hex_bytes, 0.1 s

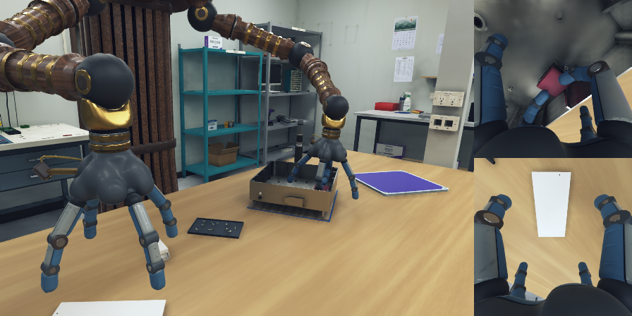R -196 295 493, 0 100 0, 66 0 75, 195, tips 0 -110 179, 109 0 179, 0 109 179, -109 0 179. L 306 378 1080, -8 100 2, 46 1 89, 34, tips 0 28 163, 115 0 177, 0 -26 164, -115 0 177. Base. Camera 1198, 0 25 97, 100 -1 0

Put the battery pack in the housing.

8008008008008008000008008008008008008008008008008008008008058067EE800800800E6C800800800800800800800800800800800800800800800
